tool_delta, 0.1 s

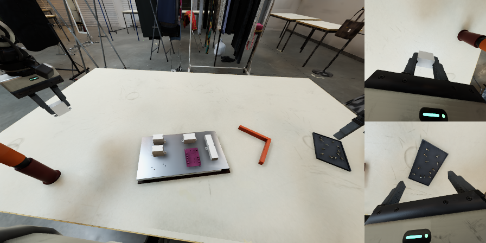R 590 327 257, 0 100 0, 99 0 12, 110. L -420 261 322, -2 100 1, -50 0 -86, 37. Base. Head 6 46. Camera 435, 0 72 69, 100 0 0

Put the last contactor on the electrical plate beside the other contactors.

R500500500500500500501 L548482486500500511490
